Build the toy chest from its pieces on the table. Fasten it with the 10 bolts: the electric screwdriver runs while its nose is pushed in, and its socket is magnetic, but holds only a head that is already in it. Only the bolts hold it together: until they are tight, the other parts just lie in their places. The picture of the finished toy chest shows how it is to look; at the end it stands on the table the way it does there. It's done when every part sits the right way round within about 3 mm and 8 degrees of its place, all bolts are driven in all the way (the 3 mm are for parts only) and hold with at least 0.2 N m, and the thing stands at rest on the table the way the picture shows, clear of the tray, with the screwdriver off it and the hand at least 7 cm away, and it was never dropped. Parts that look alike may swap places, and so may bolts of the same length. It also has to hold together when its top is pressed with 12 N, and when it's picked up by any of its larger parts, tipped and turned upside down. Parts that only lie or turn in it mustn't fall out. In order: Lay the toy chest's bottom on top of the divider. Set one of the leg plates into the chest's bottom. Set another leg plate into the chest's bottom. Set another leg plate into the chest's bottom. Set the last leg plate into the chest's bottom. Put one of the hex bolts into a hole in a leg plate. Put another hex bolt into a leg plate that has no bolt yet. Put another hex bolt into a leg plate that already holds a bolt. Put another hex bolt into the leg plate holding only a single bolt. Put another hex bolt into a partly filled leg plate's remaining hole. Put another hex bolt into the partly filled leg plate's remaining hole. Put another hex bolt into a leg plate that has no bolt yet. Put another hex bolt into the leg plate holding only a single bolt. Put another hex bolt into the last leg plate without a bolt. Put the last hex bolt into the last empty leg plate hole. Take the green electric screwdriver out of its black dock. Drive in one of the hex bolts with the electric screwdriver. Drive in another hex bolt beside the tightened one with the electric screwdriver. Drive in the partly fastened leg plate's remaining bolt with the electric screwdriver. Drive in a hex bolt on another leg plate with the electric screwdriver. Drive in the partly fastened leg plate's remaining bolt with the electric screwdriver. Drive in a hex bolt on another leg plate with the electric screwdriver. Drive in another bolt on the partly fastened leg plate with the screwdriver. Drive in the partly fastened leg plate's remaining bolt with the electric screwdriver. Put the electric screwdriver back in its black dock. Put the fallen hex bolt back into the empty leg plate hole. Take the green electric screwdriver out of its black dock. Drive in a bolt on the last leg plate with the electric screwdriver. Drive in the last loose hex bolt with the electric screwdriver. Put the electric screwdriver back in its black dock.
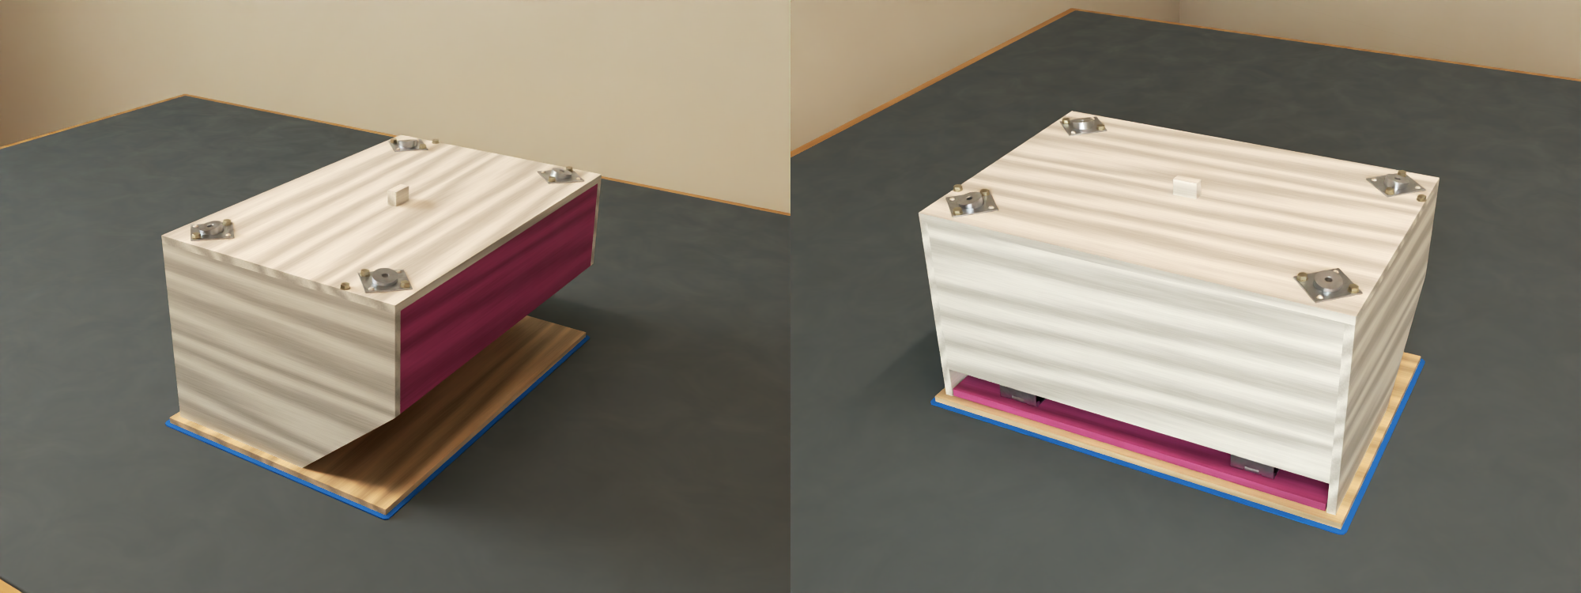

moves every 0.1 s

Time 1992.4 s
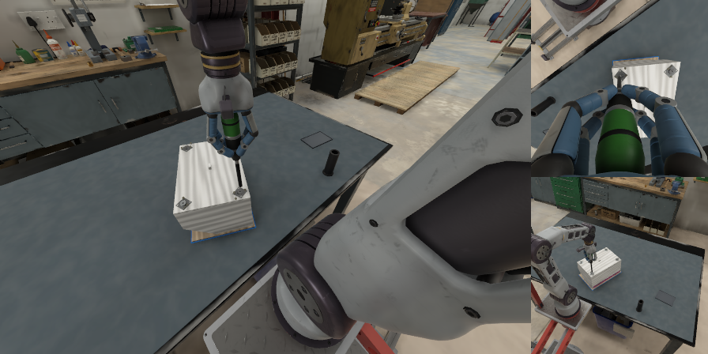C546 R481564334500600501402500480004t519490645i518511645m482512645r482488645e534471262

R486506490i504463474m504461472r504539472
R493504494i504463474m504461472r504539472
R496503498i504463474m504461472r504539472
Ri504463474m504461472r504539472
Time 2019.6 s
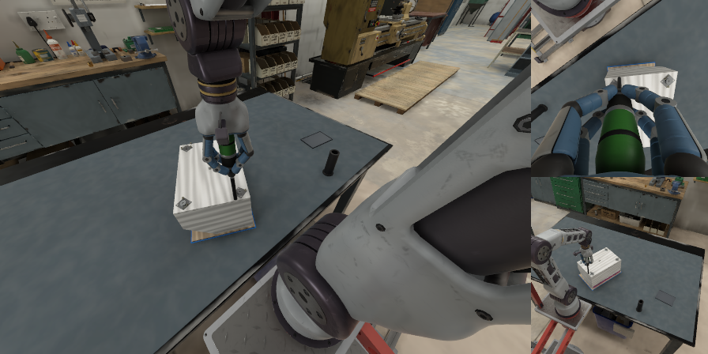C546 R479571329497600500402497480004t518490645i518511645m482512645r482488645e536471262

R500504500i505464476m504461472r504539473
Ri505464476m504461472r504539473
Ri505464476m504461472r504539473
Ri505464476m504461472r504539473
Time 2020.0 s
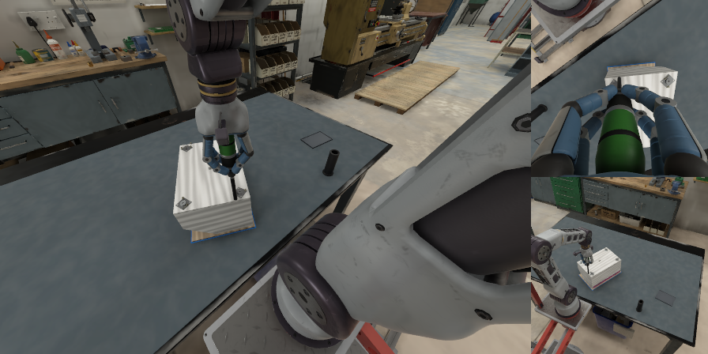C546 R479571329497600500402497480004t518490645i518511645m482512645r482488645e536471262

R500504500i505464476m504461472r504539473
Ri505464476m504461472r504539473
Ri505464476m504461472r504539473
R501504500i505464476m504461472r504539473
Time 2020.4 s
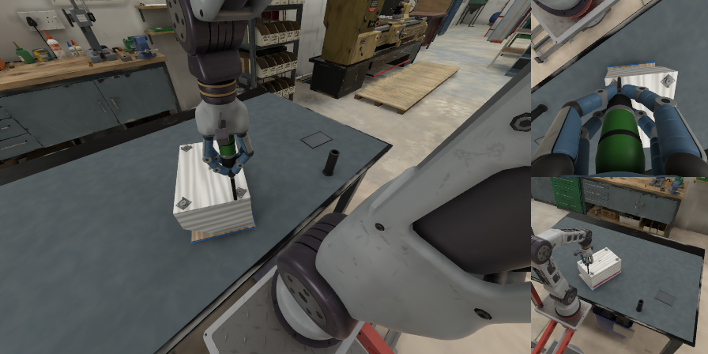C546 R479571329497600500402497480004t518490645i518511645m482512645r482488645e535471262

Ri505464476m504461472r504539473
R500504499i505464476m504461472r504539473
Ri505464476m504461472r504539473
Ri505464476m504461472r504539473
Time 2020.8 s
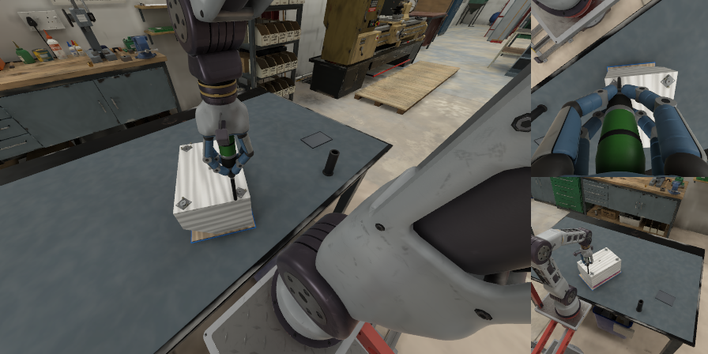C546 R479572329497600500402497480004t518490645i518510645m482512645r482488645e536471262

R501504500i505464476m504461472r504539473
Ri505464476m504461472r504539473
R500504500i505464476m504461472r504539473
Ri505464476m504461472r504539473
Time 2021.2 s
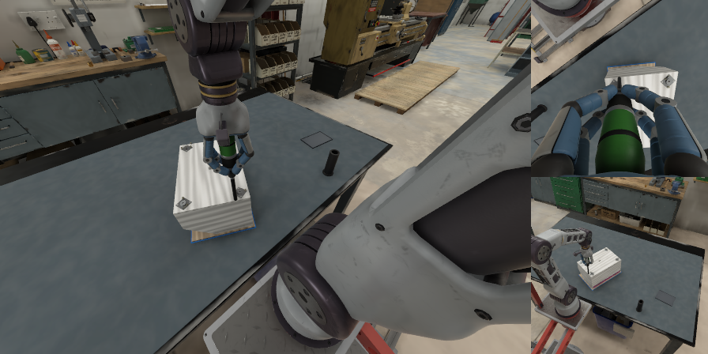C546 R479572329497600500402497480004t518490645i518511645m482512645r482488645e536471262

Ri505464476m504461472r504539473
Ri505464476m504461472r504539473
Ri505464476m504461472r504539473
Ri505465476m504460471r504539472
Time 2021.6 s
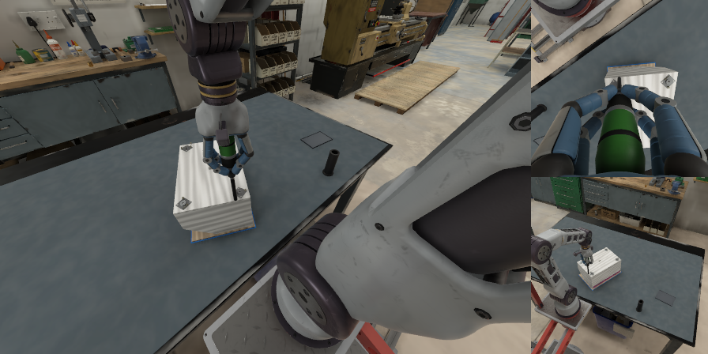C546 R479572329497600500402497480004t518490645i518510645m482512645r482488645e535471262

Ri505464476m504461472r504539473
Ri505464476m504461472r504539473
Ri505464476m504461472r504539473
Ri505464476m504461472r504539473
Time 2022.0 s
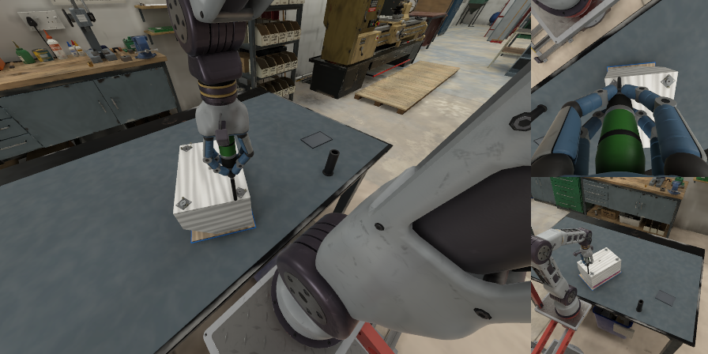C546 R479572329497600500402497480004t518490645i518510645m482512645r482488645e535471262

Ri505464476m504461472r504539473
Ri505464476m504461472r504539473
Ri505464476m504461472r504539473
Ri505464476m504461472r504539473
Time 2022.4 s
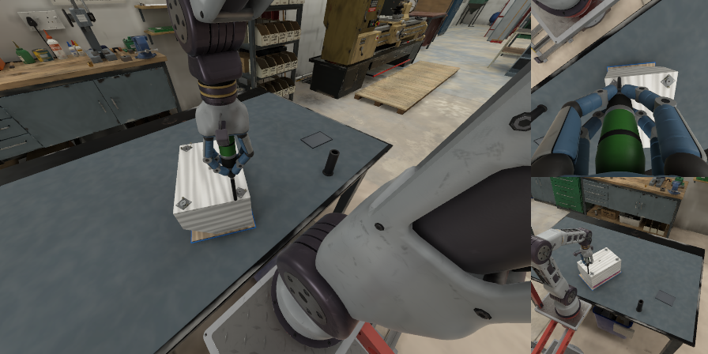C546 R479572329497600500402497480004t518490645i518510645m482512645r482488645e535471262

Ri505464476m504461472r504539473
Ri505464476m504461472r504539473
Ri505464476m504461472r504539473
Ri505464476m504461472r504539473
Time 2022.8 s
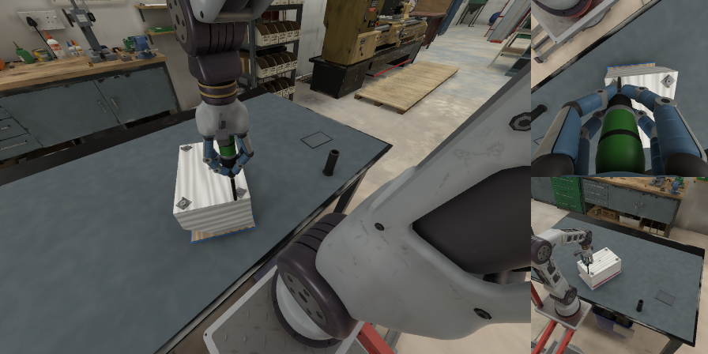C546 R479572329497600500402497480004t518490645i518510645m482512645r482488645e535471262

Ri505464476m504461472r504539473
Ri505464476m504461472r504539473
Ri505464476m504461472r504539473
R500502500i505464476m504461472r504539473
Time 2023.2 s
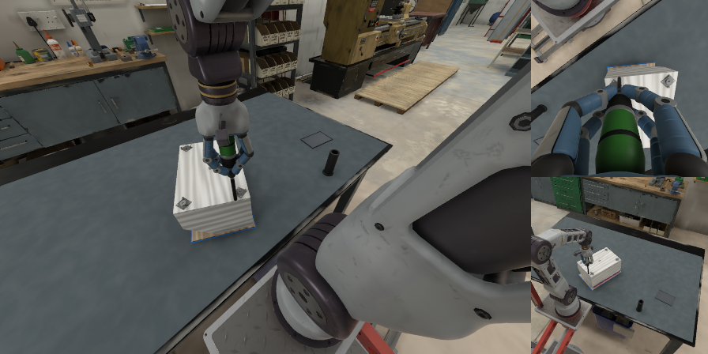C546 R479572329497600500402497480004t518490645i518510645m482512645r482488645e535471262

R500499500i504464476m504461472r504539473
R500495500i504464476m504461472r504539473
R500492502i504464476m504461472r504539473
R499489505i504464476m504461472r504539473
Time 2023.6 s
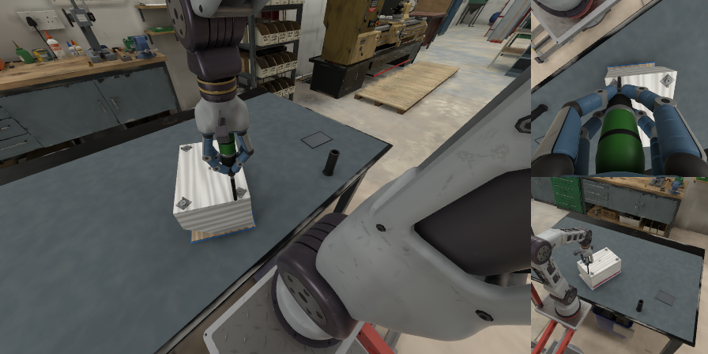C546 R479570329497600500402497480005t518490645i518510645m482512645r482488645e536471261

R497487510i504464476m504461472r504539473
R495489514500500499500i504464476m504461472r504539473
R494492516i504464476m504461472r504539473
R495493515i504464476m504461472r504539473
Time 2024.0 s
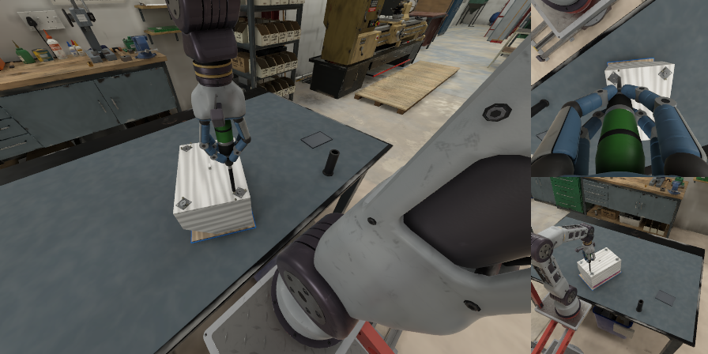C546 R478566334498600500402498480005t518490645i518510645m482512645r482488645e533470264

R497495511i504464476m504461472r504539473
R498497506i504464476m504461472r504539473
R499499502i504464476m504461472r504539473
Ri504464476m504461472r504539473
